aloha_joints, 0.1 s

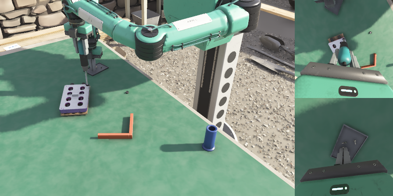R joints 91 62 -120 116 -103 65 -172, 474 -333 775, 0 0 -100, -75 66 0, 2. L joints 83 -8 -76 69 78 -102 105, 582 -167 977, -1 2 -100, -51 86 2, 33. Torso joints 596. Base. Camera 975 887 1527, -46 -66 -59, -82 57 0
[1.457, -0.136, -1.318, 1.200, 1.357, -1.789, 1.833, 0.30, 1.592, 1.088, -2.087, 2.025, -1.801, 1.126, -3.000, 0.02, 0.596, 0.000, 0.000, 0.000]

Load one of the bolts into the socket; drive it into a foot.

[1.440, -0.121, -1.309, 1.222, 1.356, -1.764, 1.836, 0.22, 1.592, 1.087, -2.087, 2.024, -1.800, 1.127, -3.000, 0.00, 0.595, 0.000, 0.000, 0.000]
